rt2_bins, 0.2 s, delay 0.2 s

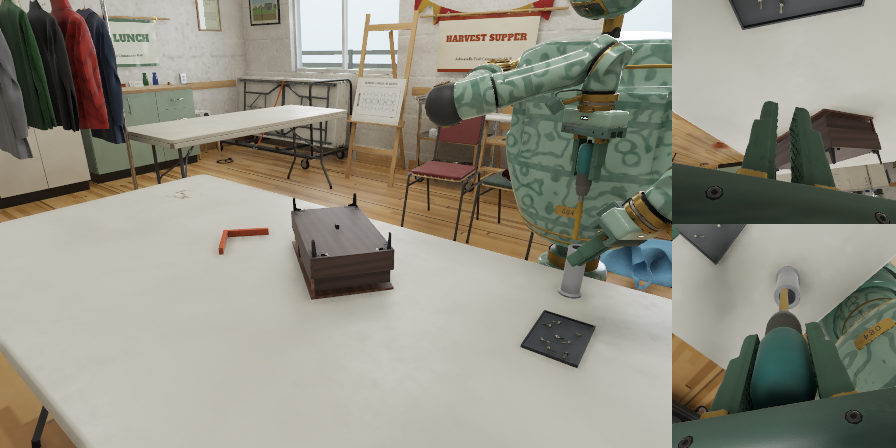R 280 45 280, 1 3 -100, -53 -85 -3, 34. L 431 91 156, -1 -62 -78, 93 -30 23, 11. Base. Camera 1269 240 515, -70 -61 -36, -65 76 -1

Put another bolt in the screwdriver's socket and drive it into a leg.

0 146 101 132 143 129 106 255 127 131 111 152 122 113 228 128 128 128
